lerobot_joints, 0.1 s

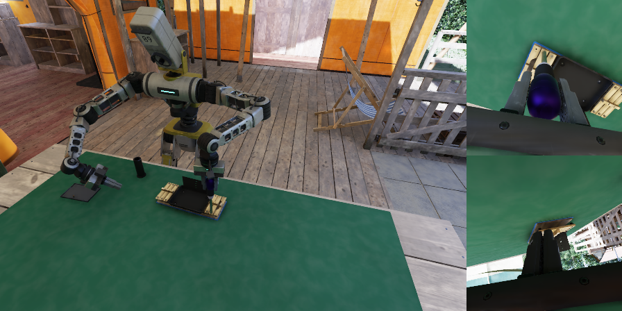R joints 70 30 -93 56 -43 73 81, 487 -93 79, -30 73 -62, -94 -33 6, 2. L joints 101 63 -107 94 -85 82 42, 458 352 184, 0 -1 -100, 20 -98 1, 35. Torso joints 412. Base. Camera 1111 638 852, -78 -23 -59, -30 95 2
{"right_j1.pos": 69.9, "right_j2.pos": 30.0, "right_j3.pos": -93.4, "right_j4.pos": 56.0, "right_j5.pos": -42.5, "right_j6.pos": 72.9, "right_j7.pos": 81.2, "right_grip.pos": 2, "left_j1.pos": 101.1, "left_j2.pos": 63.1, "left_j3.pos": -107.2, "left_j4.pos": 94.1, "left_j5.pos": -85.4, "left_j6.pos": 82.0, "left_j7.pos": 41.6, "left_grip.pos": 31, "t1.pos": 412.5, "forward.pos": 0.0, "left.pos": 0.0, "turn_left.pos": 0.0}

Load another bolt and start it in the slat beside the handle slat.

{"right_j1.pos": 69.4, "right_j2.pos": 28.7, "right_j3.pos": -93.3, "right_j4.pos": 58.8, "right_j5.pos": -41.3, "right_j6.pos": 70.1, "right_j7.pos": 87.2, "right_grip.pos": 0, "left_j1.pos": 101.0, "left_j2.pos": 63.0, "left_j3.pos": -107.3, "left_j4.pos": 94.3, "left_j5.pos": -85.7, "left_j6.pos": 81.9, "left_j7.pos": 41.9, "left_grip.pos": 0, "t1.pos": 412.5, "forward.pos": -0.2, "left.pos": 0.0, "turn_left.pos": 0.0}
